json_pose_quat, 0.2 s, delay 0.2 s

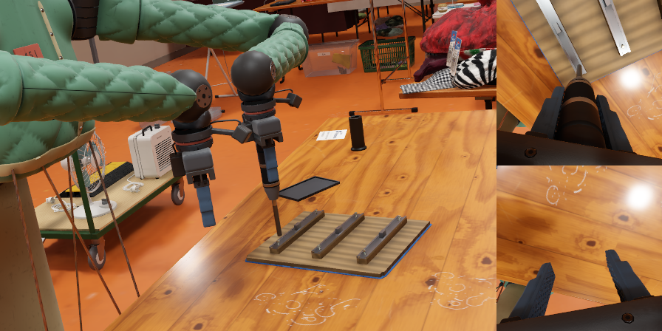R 600 -213 201, 0 0 -100, 50 -87 0, 60. L 612 51 182, 0 1 -100, 64 -77 0, 35. Camera 1190 -1274 635, -41 87 -29, 91 38 -15
{"right": {"position": [0.600, -0.213, 0.201], "rotation": [0.002, 0.966, 0.259, 0.001], "gripper": 0.060}, "left": {"position": [0.612, 0.051, 0.182], "rotation": [0.003, -0.941, -0.339, -0.003], "gripper": 0.035}}

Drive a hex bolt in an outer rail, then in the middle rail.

{"right": {"position": [0.599, -0.213, 0.201]}, "left": {"position": [0.607, 0.049, 0.174], "rotation": [0.005, -0.941, -0.339, 0.000], "gripper": 0.025}}
